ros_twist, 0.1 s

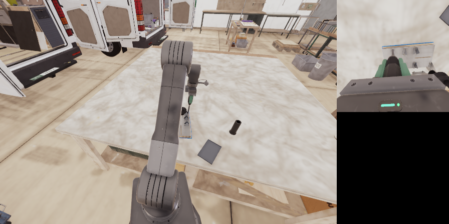R 623 -265 168, 0 0 -100, -98 17 0, 32. Base. Camera -85 -12 736, 72 -10 -68, -13 -99 0

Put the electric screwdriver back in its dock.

twist: {linear: {x: -0.008, y: -0.012, z: 0.035}, angular: {x: 0.00, y: 0.00, z: 0.00}}
gripper: {position: 0.000}
cmd_vel: {linear: {x: 0.000, y: 0.000}, angular: {z: 0.00}}
